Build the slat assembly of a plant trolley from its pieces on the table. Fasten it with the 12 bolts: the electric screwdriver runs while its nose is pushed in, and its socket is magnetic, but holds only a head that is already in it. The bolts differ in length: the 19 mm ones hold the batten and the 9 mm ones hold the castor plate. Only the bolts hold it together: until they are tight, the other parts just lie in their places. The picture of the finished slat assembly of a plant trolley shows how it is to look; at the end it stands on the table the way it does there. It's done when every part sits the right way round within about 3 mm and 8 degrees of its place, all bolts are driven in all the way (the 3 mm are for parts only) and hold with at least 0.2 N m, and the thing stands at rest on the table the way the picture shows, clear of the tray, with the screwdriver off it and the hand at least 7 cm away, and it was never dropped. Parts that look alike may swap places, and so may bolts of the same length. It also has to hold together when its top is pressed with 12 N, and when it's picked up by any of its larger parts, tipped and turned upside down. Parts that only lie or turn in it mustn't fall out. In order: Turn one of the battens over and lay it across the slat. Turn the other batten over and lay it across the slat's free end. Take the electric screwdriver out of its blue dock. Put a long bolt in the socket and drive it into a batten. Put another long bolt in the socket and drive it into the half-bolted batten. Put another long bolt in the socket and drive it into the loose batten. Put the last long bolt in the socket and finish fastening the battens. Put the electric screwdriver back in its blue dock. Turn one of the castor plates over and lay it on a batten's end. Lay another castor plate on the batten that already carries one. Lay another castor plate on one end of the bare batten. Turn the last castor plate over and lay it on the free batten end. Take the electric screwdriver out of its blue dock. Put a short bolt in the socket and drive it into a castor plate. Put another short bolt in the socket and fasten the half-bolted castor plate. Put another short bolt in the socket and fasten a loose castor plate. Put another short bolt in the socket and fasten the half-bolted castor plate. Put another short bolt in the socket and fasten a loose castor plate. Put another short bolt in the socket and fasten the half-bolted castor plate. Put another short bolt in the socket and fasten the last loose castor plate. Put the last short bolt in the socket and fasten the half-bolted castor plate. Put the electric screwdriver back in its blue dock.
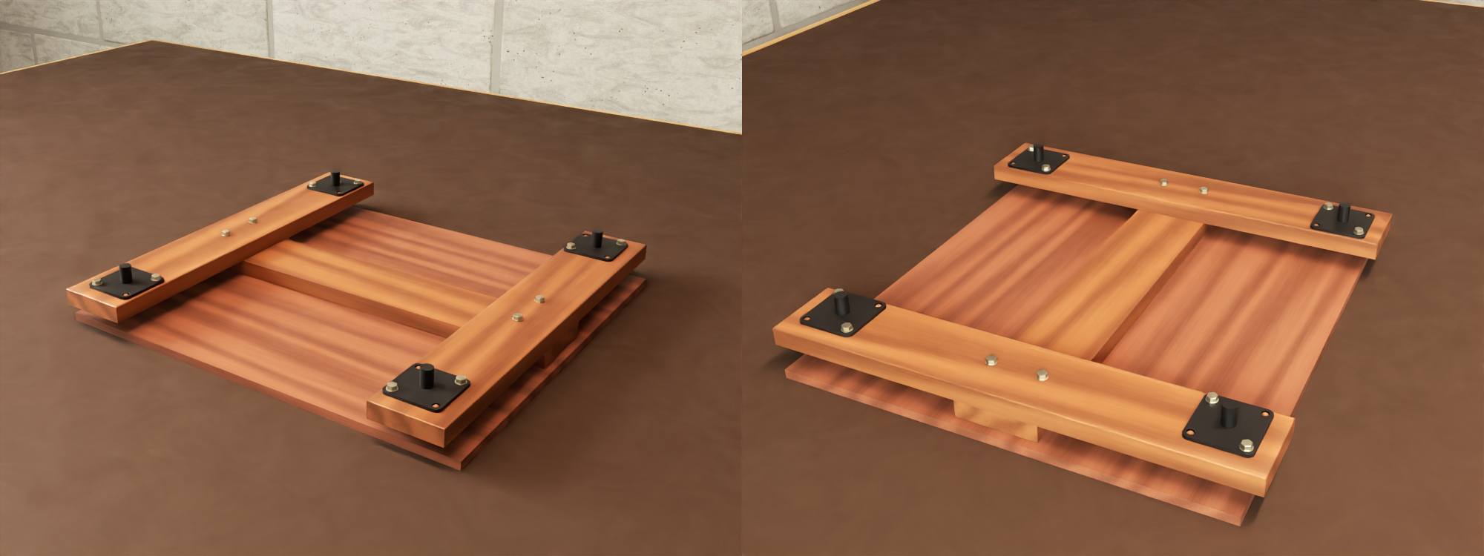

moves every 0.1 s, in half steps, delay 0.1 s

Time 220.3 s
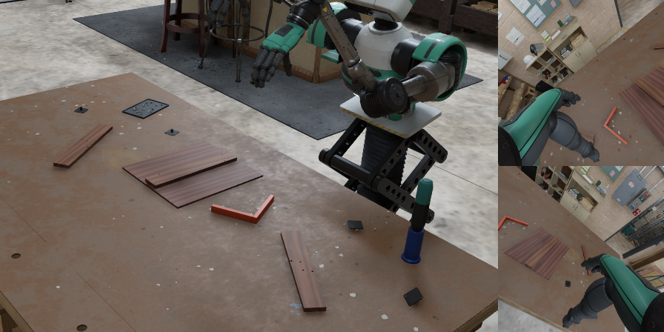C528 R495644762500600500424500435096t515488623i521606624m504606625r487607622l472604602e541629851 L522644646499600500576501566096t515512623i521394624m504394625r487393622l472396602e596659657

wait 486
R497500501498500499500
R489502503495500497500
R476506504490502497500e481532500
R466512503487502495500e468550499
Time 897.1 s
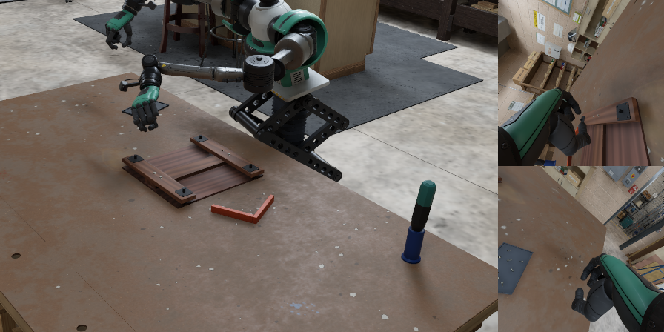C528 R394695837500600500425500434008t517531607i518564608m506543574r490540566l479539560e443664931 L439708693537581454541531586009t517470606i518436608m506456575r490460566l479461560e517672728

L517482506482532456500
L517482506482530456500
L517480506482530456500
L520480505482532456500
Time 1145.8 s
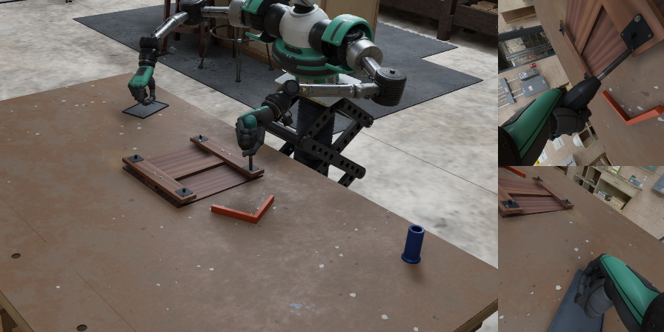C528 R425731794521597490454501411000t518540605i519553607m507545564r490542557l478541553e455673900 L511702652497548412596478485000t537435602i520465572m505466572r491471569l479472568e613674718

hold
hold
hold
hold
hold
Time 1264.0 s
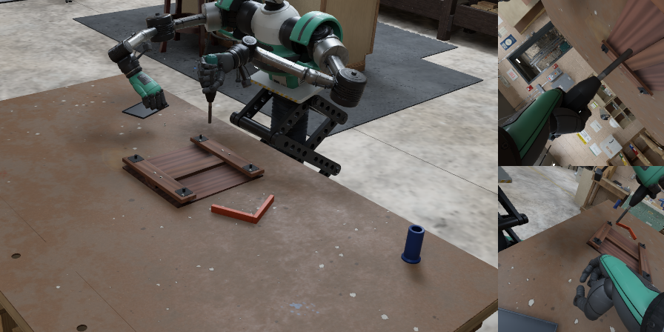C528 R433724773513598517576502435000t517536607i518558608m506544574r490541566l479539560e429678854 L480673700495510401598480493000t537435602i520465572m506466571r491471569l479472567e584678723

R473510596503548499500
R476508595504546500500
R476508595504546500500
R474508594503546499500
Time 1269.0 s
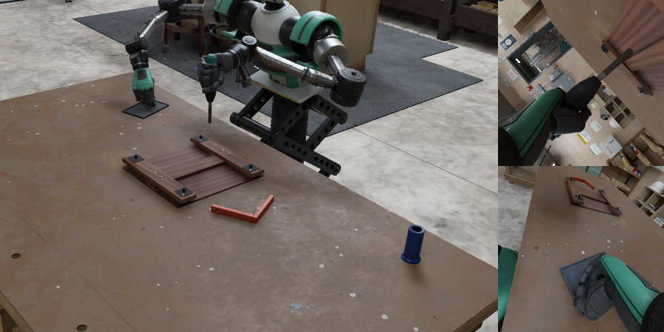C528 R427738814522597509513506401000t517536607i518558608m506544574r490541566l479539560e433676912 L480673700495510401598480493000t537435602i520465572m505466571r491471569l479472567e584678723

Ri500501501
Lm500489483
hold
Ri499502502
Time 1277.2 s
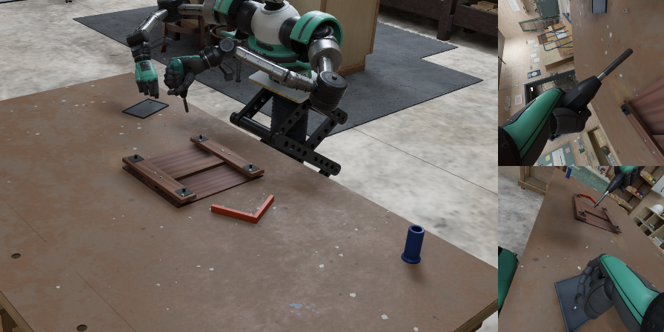C528 R429729808516599502525498403000t518540606i520553607m506545564r490542557l478541552e432675910 L450686716456550425583491445000t536435602i519465572m505466571r491471568l479472567e568682722

R513492471487482506500 L412532543540540499500
R515492472487484506500 L412532538540540499500
R516492473484484507500 L413530541539538498500t498494496
R516494473484482507500 L420528543534534497500
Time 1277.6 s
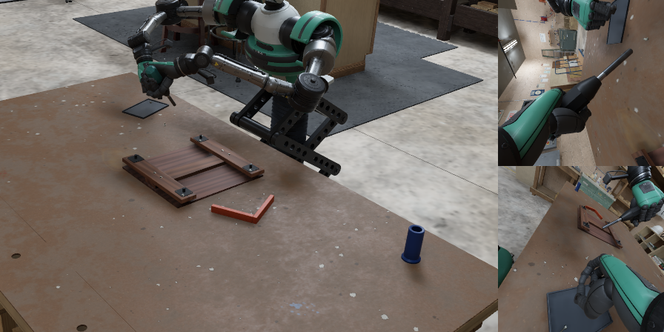C528 R432728801511599493539489408000t518540606i520553607m506545564r490542557l478541552e431677907 L429695727439569460562510422000t536435602i520465572m505466571r491471568l479472567e551685726

R517494471486482508500 L442522538526526499500
R516494470487482506500e492504479 L467516524517516499500
R515492472487482506500 L488506509508508498500
R515490472484482507500
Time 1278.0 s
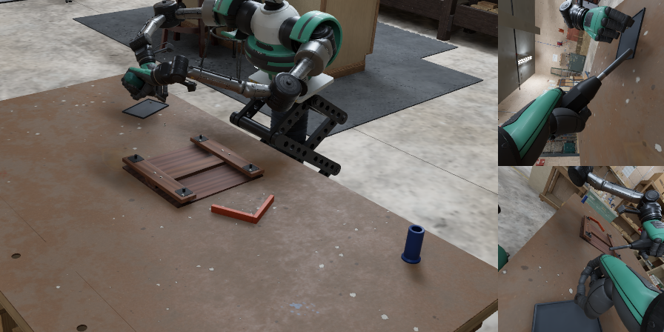C528 R435727794508598484551482416000t518540606i520553607m506545564r490542557l478541552e429679903 L415701735435575486547525415000t537435601i520465572m505466571r491471568l479472567e535688733

R515490472484484507500 L502496501500500500500
R515492472486484508500 L503496502
R513494471486482508500
R513494471487482506500 Lt497495497
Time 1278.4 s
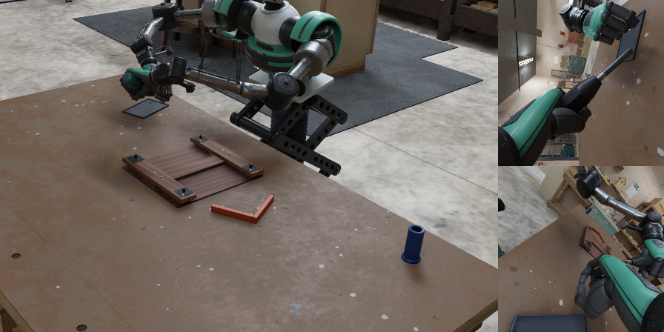C528 R438725788506597475562477425000t518540606i520553607m506545564r490542557l478541552e428681899 L415701735435575488546526415000t537434601i520465572m505466571r491471568l479472567e535688733

R513492471487482506500 Lm500489484
R512492472484484507500
R514492473484484507500t501502500 L502496501499500497500
R514492473486482508500
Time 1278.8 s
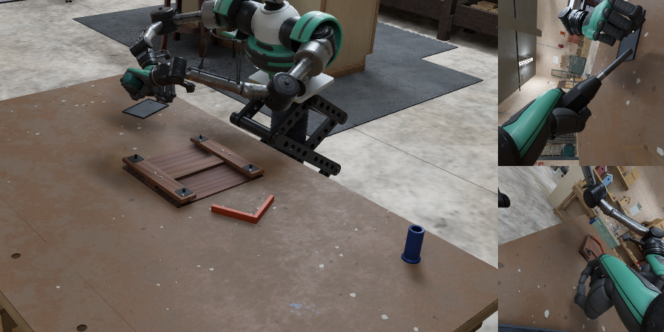C528 R440724782505594467571474435000t518540606i520553607m506545564r490542557l478541552e427683893 L415701735435575487546526415000t537434601i520465572m506466571r491471568l479472567e535688733

R514492473487482506500
R514494473487482506500i500496498
R513492471486482508500e498506473
R515492472486484508500
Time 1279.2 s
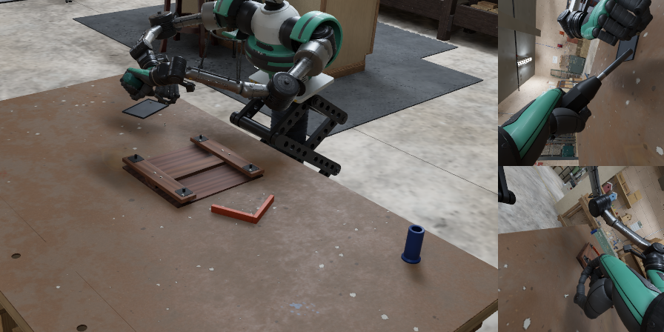C528 R443722775505590457581471449000t518540606i519553607m506545564r490542557l478541552e427686888 L415701735435575487546525415000t536434601i520465572m506466571r491471568l479472567e534688733

R515492472486484508500 Ll499487480
R514492473487484506500t500503499
R505486473491488504500
R498482473493492503500
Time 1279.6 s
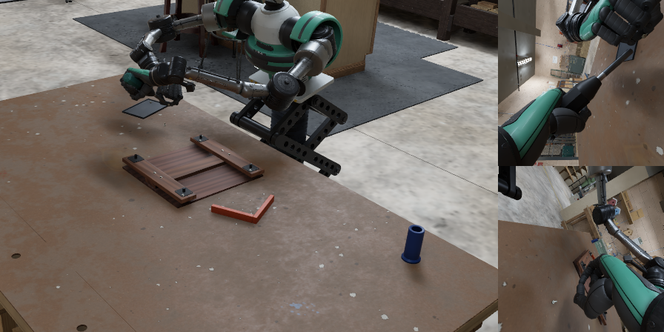C528 R446720768507586449588471462000t518540606i519552607m506545564r490542557l478541552e427688882 L415701735435575487546525415000t536434601i520465572m506466571r491471568l479472567e534688733

R489478475
R487480478
Ll498487480
R498492499
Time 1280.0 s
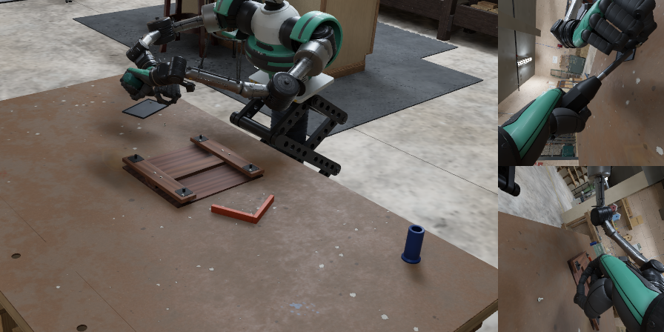C528 R444717763507585447590471466000t518540606i519552608m506545564r490542557l478541552e427688876 L415701735435575487546525415000t536434601i520465572m506466571r491471568l479472567e534688733

R499496502
hold
hold
hold
hold
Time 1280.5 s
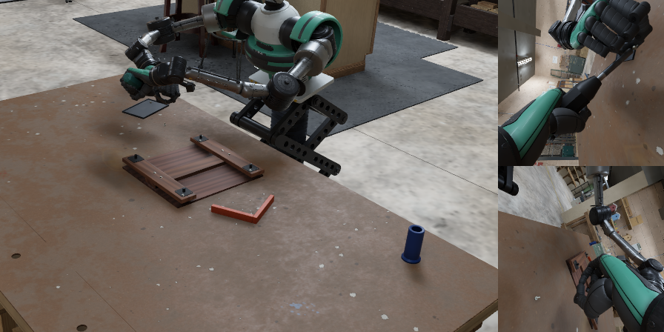C528 R444716762507584447590471466000t518540606i519552608m506545564r490542557l478541552e427688875 L415701735435575487546525415000t536434601i520465572m506466571r491471568l479472567e534688733

hold
hold
hold
hold
Rt500502499
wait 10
Li502492480
hold
hold
R501500503498498499500
R500502504494494494500i501496497
R499502506493490489500
R501500505493488489500
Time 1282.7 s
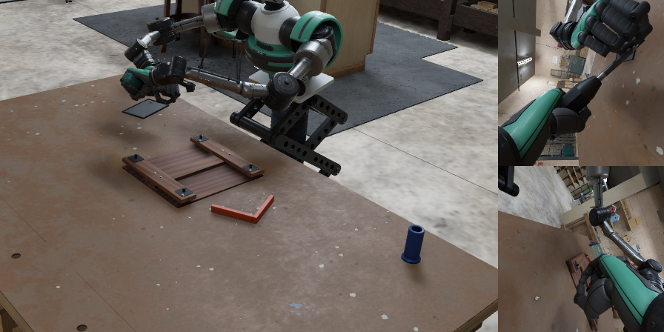C528 R444716762509584446590470468000t518540606i519552608m506545564r490542557l478541552e427689875 L415701735435575487546525415000t536434601i520465572m506466571r491471568l479472567e534688733

R502500501493488489500
R503498499491488488500e503510488
R503498499493490489500
hold
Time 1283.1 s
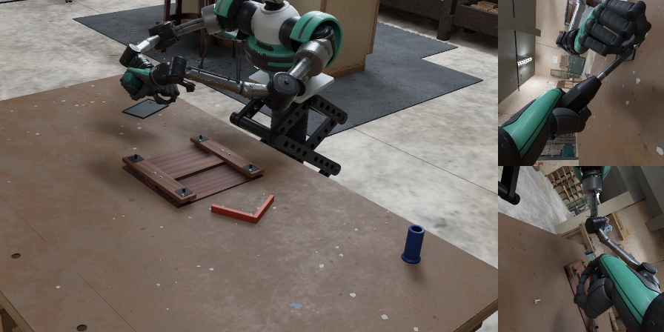C528 R444716763522579442589460478000t518540606i519552607m506545564r490542557l478541552e428692874 L415701735435575487546525415000t536434601i520465572m506466571r491471568l479472567e534688733

hold
Lm499489483
hold
hold
hold
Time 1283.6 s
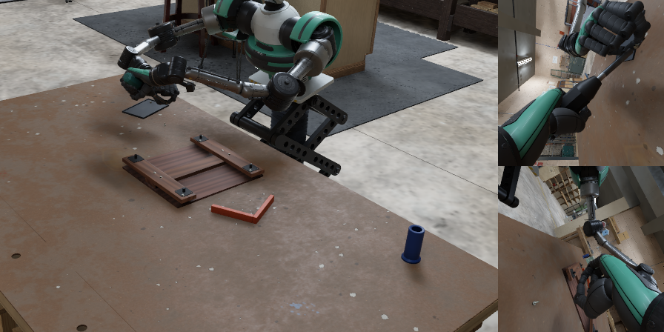C528 R445716763525577442588457481000t518540606i519552607m506545564r490542557l478541552e428692873 L415701735435575487546525415000t536435601i520465572m505466571r491471568l479472567e534688733

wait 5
Lm500489484
hold
Rt499502499
hold
hold
hold
hold
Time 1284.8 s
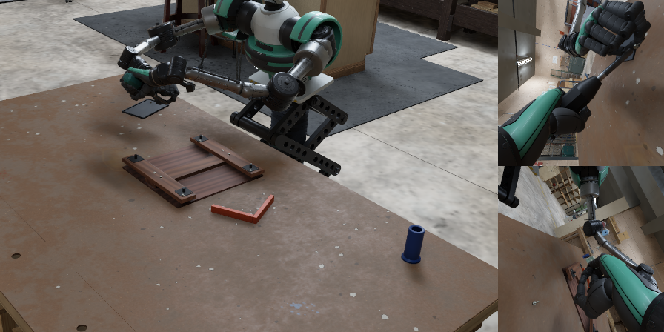C528 R445716763525577442588457481000t518540606i519552607m506545564r490542557l478541552e428692873 L415701735435575487546525415000t536434601i520465572m505466571r491471568l479472567e534688733

hold
hold
hold
Ll498487480
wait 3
R497498501
R494496499
R495494497498498499500 Lm500489483
R497494498
R498496499
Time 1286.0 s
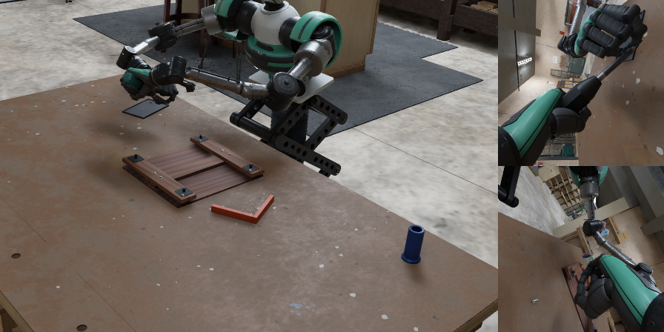C528 R444716762526577442588457481000t518540606i519552607m506545564r490542557l478541552e428692872 L415701735435575487546525415000t536434601i520465572m505466571r491471568l479472567e534688733

hold
R500498500
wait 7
R502500501
Lt498495497
hold
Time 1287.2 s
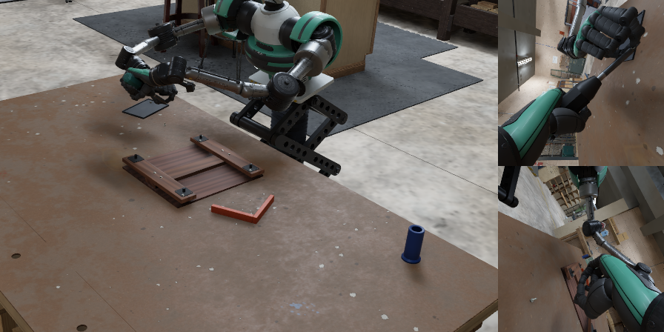C528 R443715762526577442588456482000t518540606i519552607m506545564r490542557l478541552e428692871 L415701735435575487546525415000t536434601i520465572m505466571r491471568l479472567e534688733

hold
hold
Rt500502499
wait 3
Lm500489484
R502498501
R503496499
R502494497
R501494498498498496500
R500496500496496495500
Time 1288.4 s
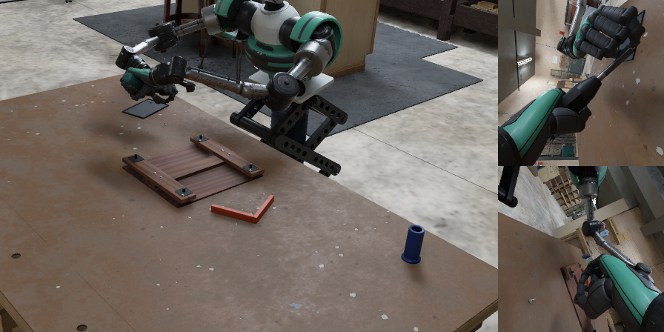C528 R443715761526577442588456482000t518540606i519552607m506545564r490542557l478541552e428692871 L415701735435575487546525415000t537434601i520465572m506466571r491471568l479472567e534688733

R500500500500500500500
R502500501505508508500
R502498501503506507500
R502498501500498500500
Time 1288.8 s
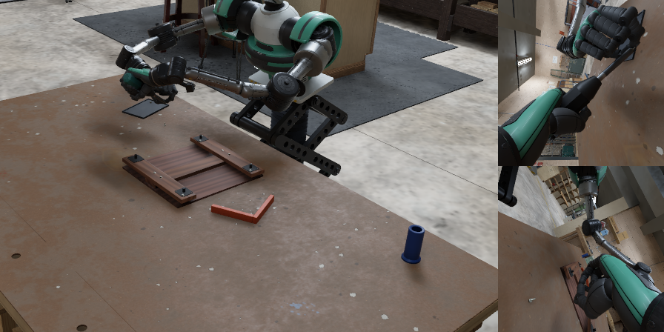C528 R443715761524578442588458480000t518540606i519552607m506545564r490542557l478541552e428692871 L415701735435575487546525415000t537434601i520465572m506466571r491471568l479472567e534688733

R500500500498496496500 Lt497495498r498489483
R501502503
R502502504 Ll499487480
R502500504
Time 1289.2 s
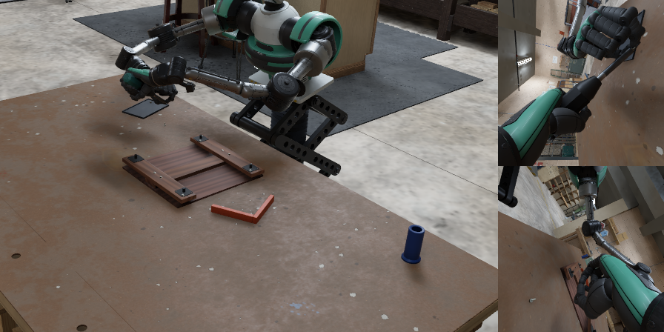C528 R443715762526577441588456482000t518540606i519552607m506545564r490542557l478541552e429692871 L415701735435575487546525415000t537435602i520465572m506466571r491471568l479472567e534688733

R504502505 Li501491480
R504502505
R502500504 Ll498487480
R502500504
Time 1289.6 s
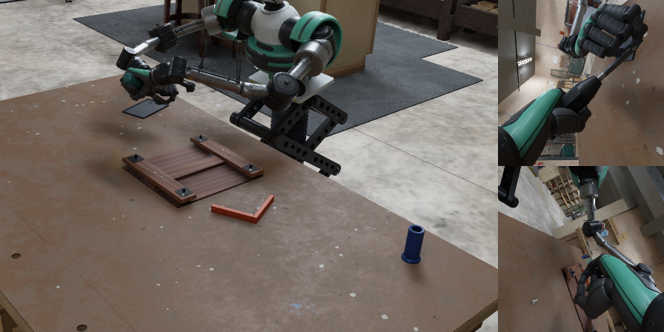C528 R444716762526577441588456482000t518540606i519552607m506545564r490542557l478541552e429693872 L415701735435575487546525415000t536435602i519465572m506466571r491471568l479472567e534688733

R502500504 Lt497494496
hold
hold
hold
Lr499489482
hold
hold
Li502492480
hold
hold
hold
Lt497495497
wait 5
Lt498495497
hold
hold
hold
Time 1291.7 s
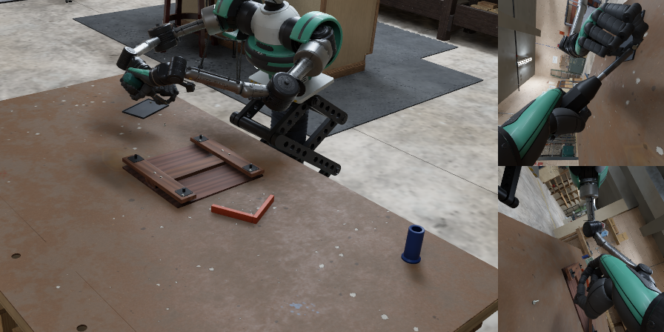C528 R444716763526577441588456482000t518540606i519552607m506545564r490542557l478541552e429693872 L415701735435575487546525415000t536435601i520465572m506466571r491471568l479472567e534688733

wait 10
R500498500
R498498499
R497496498
R498494496
R499494497
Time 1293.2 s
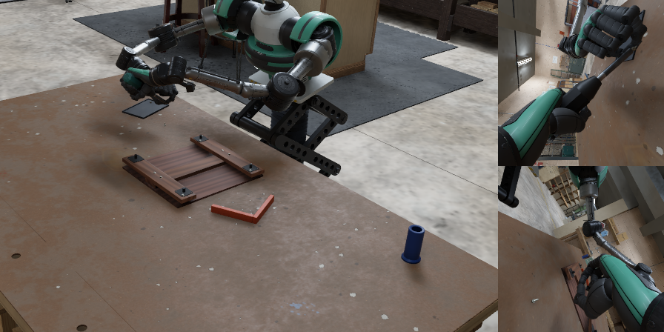C528 R443716762526577441588456482000t518540606i519552607m506545564r490542557l478541552e429693872 L415701735435575487546525415000t536435601i520465572m506466571r491471568l479472567e534688733

hold
hold
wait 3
Rt501502499
hold
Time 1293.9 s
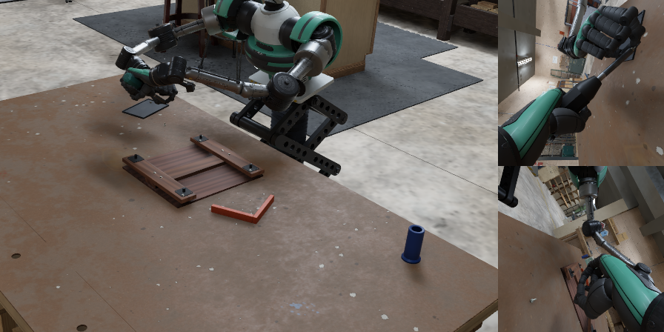C528 R443715762526577441588456482000t518540606i519552607m506545564r490542557l478541552e429693871 L415701735435575487546525415000t536435601i520465572m506466571r491471568l479472567e534688733

hold
hold
R500496500
R499494497498498499500
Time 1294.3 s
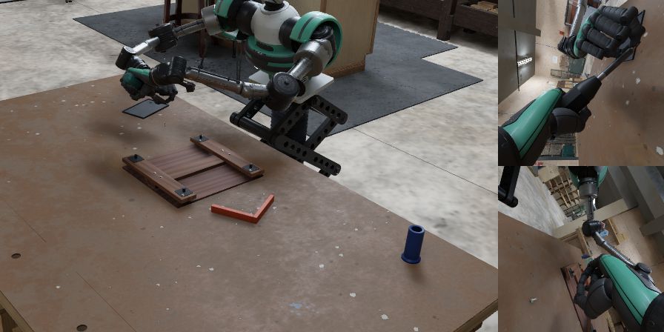C528 R443715762526577441588456482000t518539606i519552607m506545564r490542557l478541552e429693871 L415701735435575487546525415000t536435601i520465572m506466571r491471568l479472567e534688733

R499496497496494495500 Lr499489482
R500500500495490490500
R500500500493488489500
R500500500493490489500 Li502492480m499490483
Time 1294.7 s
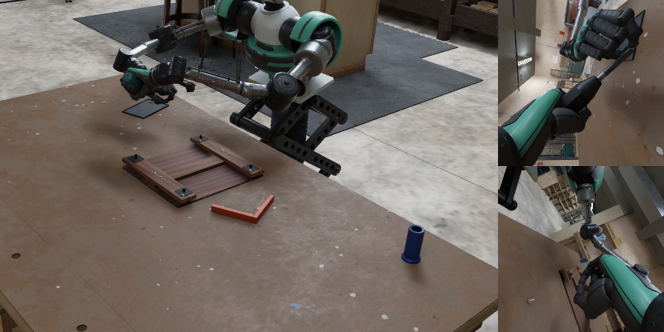C528 R443715762533573441586451488000t519539606i519552607m506545564r490542557l478541552e429694869 L415701735435575487546525415000t537435601i520465572m506466571r491471568l479472567e534688733

R502498501498500499500
R503496502507510509500t499502500e492484516
R503494502510514515500
R504496500511516516500
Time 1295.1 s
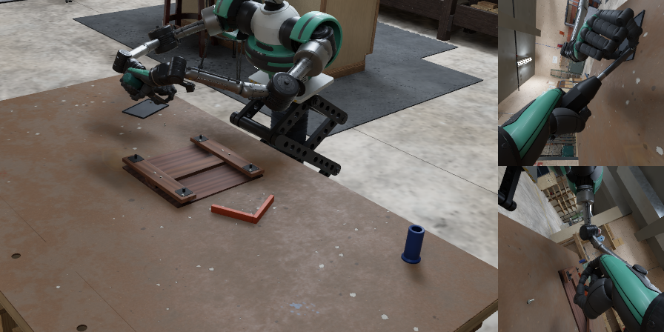C528 R443715761531574441587452486000t518539607i519552607m506545564r490542557l478541552e429694869 L415701735435575487546525415000t537435601i520465572m505466571r491471568l479472567e534688733

R503500499511516516500t500504498i500498500
R503500499510514515500 Lm500489483
R501498503503506507500
R501498503498494496500t500504498 L502496501
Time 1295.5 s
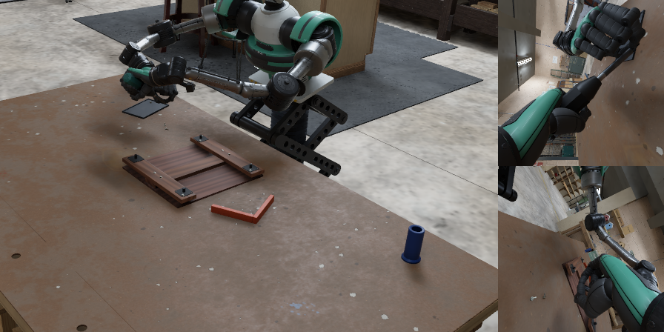C528 R443715761518581444589463474000t518540606i519551607m506545564r490542557l478541552e428690873 L415701735435575487546525415000t537435601i520465572m505466571r491471568l479472567e534688733

R499500502493488489500
R500500500491488488500
hold
R501500503i500497499
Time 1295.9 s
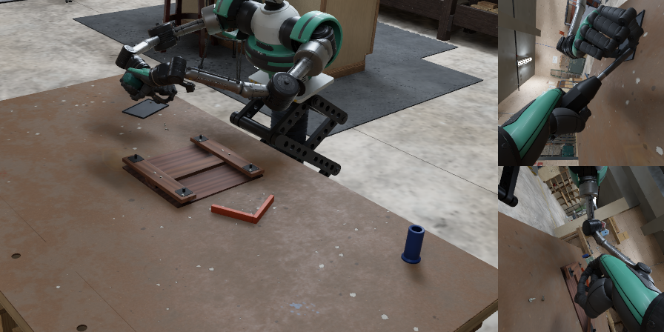C528 R443715762526577442588456482000t518541606i519551607m506545564r490542557l478541552e429692871 L415701735435575487546525415000t537435601i520465572m505466571r491471568l479472567e534688733

R502500504
R505502503
R505504503
R503504507
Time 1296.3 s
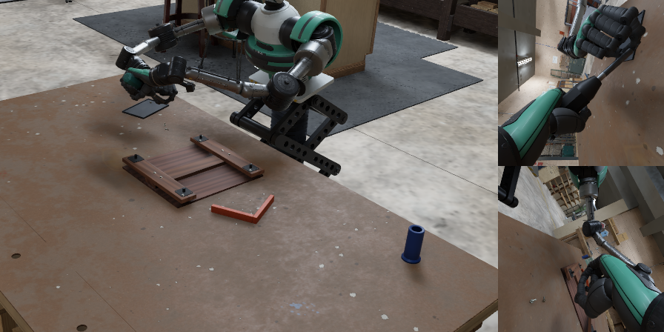C528 R444716762526577442588456482000t518541606i519551607m506545564r490542557l478541552e429692871 L415701735435575487546525415000t537435601i520465572m505466571r491471568l479472567e534688733

R503502507498500499500
R502502504
hold
Lm500489484
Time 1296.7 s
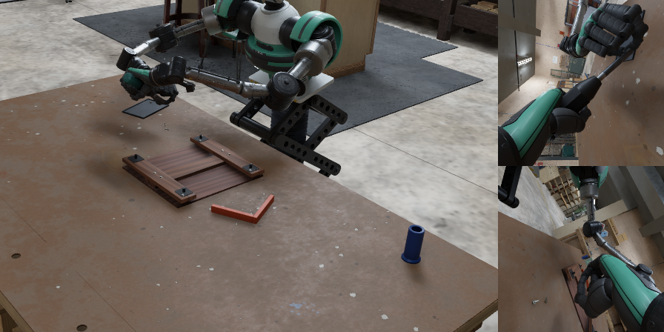C528 R444716763527576441588456482000t518541606i519551607m506545564r490542557l478541552e429693872 L415701735435575487546525415000t537435601i520465572m505466571r491471568l479472567e534688733

R502498501
Lt497494497
hold
hold
hold
hold
hold
hold
hold
hold
hold
hold
hold
hold
hold
hold
hold
hold
hold
hold
hold
hold
hold
Lt498495497
hold
hold
hold
hold
hold
hold
Lr498489482
hold
hold
Ll498487480
hold
hold
hold
hold
Lt497494497
hold
hold
hold
hold
Lr499489482
hold
hold
hold
hold
Li501491480
hold
hold
hold
hold
hold
hold
hold
hold
hold
hold
Lt497494496i502492480
hold
hold
hold
hold
hold
hold
hold
hold
hold
hold
hold
Lt497495497
hold
hold
hold
hold
Ll499487480
hold
Lt498495498
hold
Ll498487480
hold
hold
hold
hold
hold
hold
Lt497494496
hold
hold
hold
hold
hold
hold
hold
hold
hold
hold
hold
hold
hold
hold
hold
hold
hold
hold
hold
hold
Lt498495497
hold
hold
hold
hold
hold
hold
hold
hold
Lt497495497
hold
hold
hold
hold
hold
hold
hold
hold
hold
hold
hold
Lt497496498
hold
hold
hold
hold
hold
hold
Lt498495498
hold
hold
hold
hold
Lt497494496
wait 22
L501494498l498487480
L496482484
L497466470498498499500
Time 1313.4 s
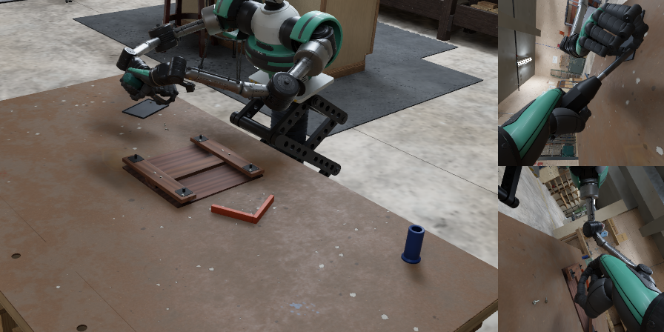C528 R444716763527576441588456482000t518541606i519551607m506545564r490542557l478541552e429693872 L415701735435575487546525415000t537435602i520465571m505466571r491471568l479472567e534688733

L524460463486484501500e534476474
L561462464474472501500
L585462467466466503500
R503496499502502501500 L588460469466466503500
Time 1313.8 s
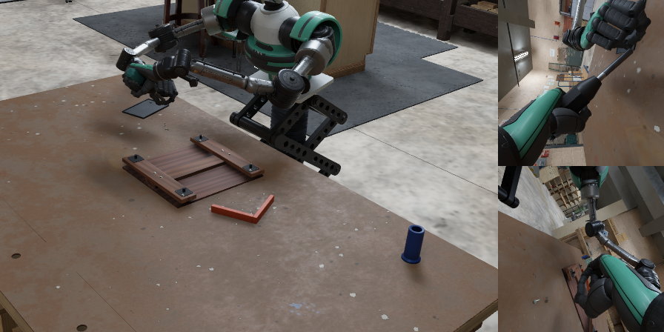C528 R444717763527576441588455482000t518541606i519551607m506545564r490542557l478541552e429693872 L417696728436574477552519417000t537435602i520465571m505466571r491471568l479472567e541684729

R502500501507510497500 L586464465467464501500
R499502502514520492500e495488520 L586468461467464501500
R497504501522532487500 L586468461465464500500
R496502500526542488500m500500501 L585466463465464500500
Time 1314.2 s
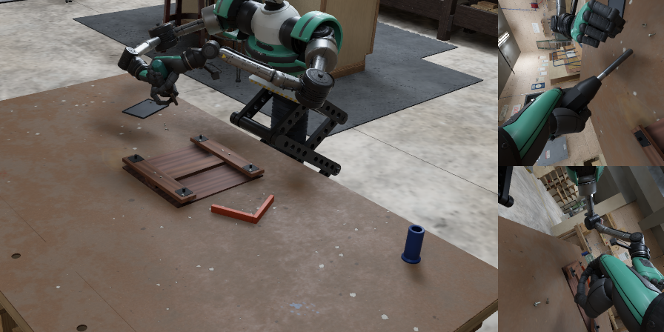C528 R444717763525579443585454474000t518541606i519551607m506545564r490542557l478541552e428692874 L438687718446560441574500432000t537435602i520465571m505466571r491471568l479472567e561679722

R496504500527546486500 L584466464466464503500
R496504500528546484500 L584470464466464503500
R496506500528546484500t500502499i500499499m500500502r500500502l501500502 L584474464467462501500
R495506497528546484500t500500499i500502500r500499504l500499504e489458514 L586476465467462501500
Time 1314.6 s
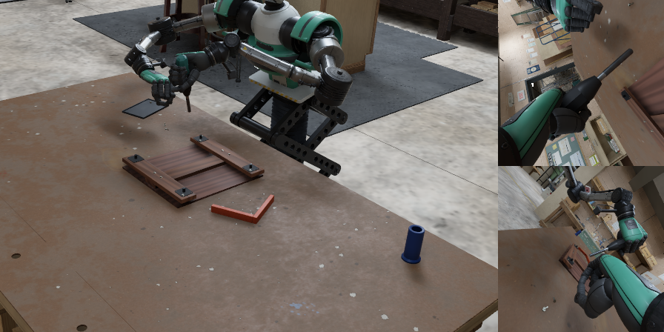C528 R443718763517587454567455440000t518541606i519551607m507545565r490542557l478541552e427688880 L457680710463540416588487455000t537435602i520465571m505466571r491471568l479472567e574677722

R494504499528546484500t500497500i499505500m500499504r500497505l500499506 L586476465467464501500
R494502499530546485500t500498500r500499506l500499505 L582476468469466500500
R497504498530546485500t500497500i500504500m500500503l501499503 L563480473477472500500
R495506497528548484500m500500502r500500502l500500501 L542488481484480500500
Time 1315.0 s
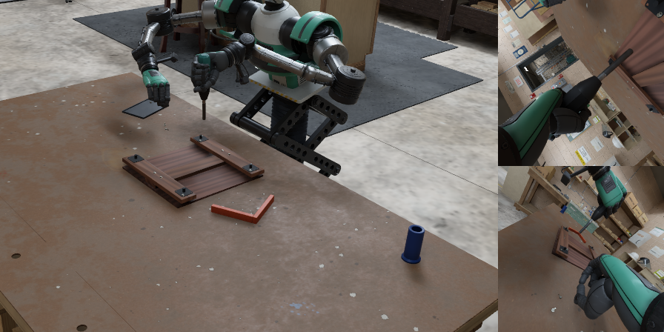C528 R441720763514594468537465414000t518539606i519555607m507544569r490540563l478540558e425679882 L475675703485517403596481482000t537435602i520464571m505466571r491471568l479472567e584676723

R494506499528548484500m500500502r500500501l500500501 L521494489492488498500t498494497
R494506499530546485500t500499500m500500502r500500501 L507498497498494499500
R494508499530546485500m500500504
R495508497528546484500e500474469 L502498501
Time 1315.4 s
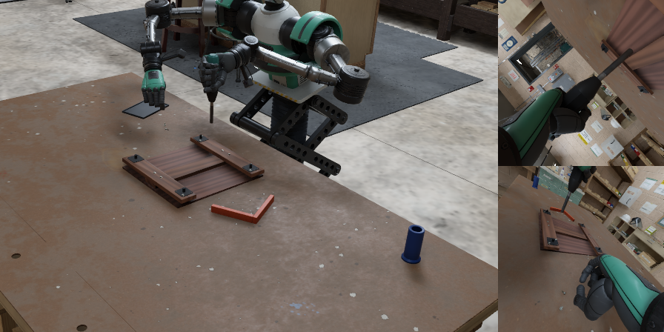C528 R440722763516597481507480402000t518537606i519557607m507544571r490540565l478539559e424672878 L481673700494509401598480492000t537435602i520464571m505466571r491471568l479472567e586676723

R495512497522536487500
R494518499516524493500
R496528502509512496500
R499530502
